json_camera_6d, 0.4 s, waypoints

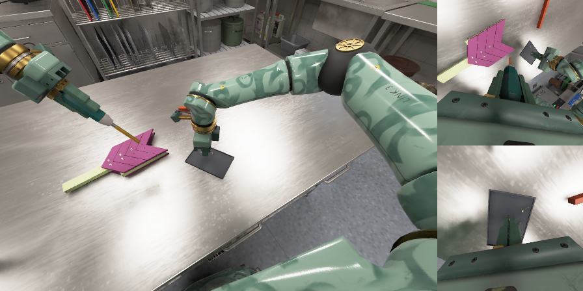R -45 21 571, -3 62 79, 8 -78 62, 2. L -323 -90 418, 53 54 65, 85 -31 -43, 30. Base. Head -18 52. Camera 498, 0 -62 -79
{"right": {"position": [-0.045, 0.021, 0.571], "rotation": [-0.996, -0.082, 0.024, 0.080, -0.782, 0.618], "gripper": 0.002}, "left": {"position": [-0.323, -0.090, 0.418], "rotation": [0.028, -0.782, 0.622, 0.848, -0.312, -0.430], "gripper": 0.030}, "base": [0.000, 0.000, 0.000], "head": [-0.321, 0.906]}

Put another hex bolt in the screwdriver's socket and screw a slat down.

{"right": {"position": [-0.123, -0.005, 0.533], "rotation": [-0.893, -0.313, -0.325, 0.045, -0.779, 0.626], "gripper": 0.000}, "left": {"position": [-0.323, -0.090, 0.418], "rotation": [0.028, -0.782, 0.622, 0.847, -0.312, -0.430], "gripper": 0.000}, "base": [0.000, 0.000, 0.000], "head": [-0.319, 0.906]}
